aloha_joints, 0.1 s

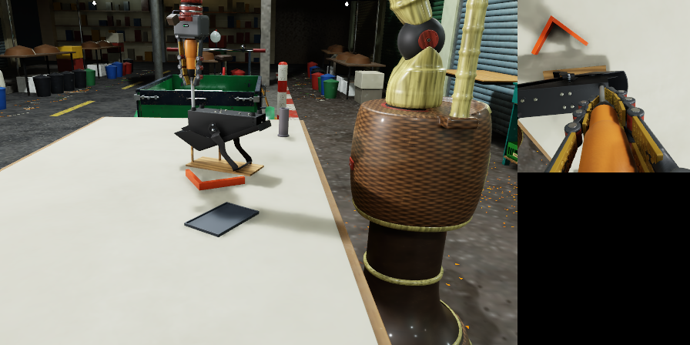R joints -2 24 19 78 -1 57 117, 693 18 264, 3 -2 -100, 91 -42 3, 25. Torso joints 215. Base. Camera 455 1289 400, 3 -95 -31, -100 -3 1
[-0.031, 0.421, 0.340, 1.355, -0.014, 0.994, 2.046, 0.19, 0.215, 0.000, 0.000, 0.000]

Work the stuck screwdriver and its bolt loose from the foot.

[-0.031, 0.431, 0.338, 1.349, -0.015, 1.006, 2.046, 0.05, 0.214, 0.000, 0.000, 0.000]
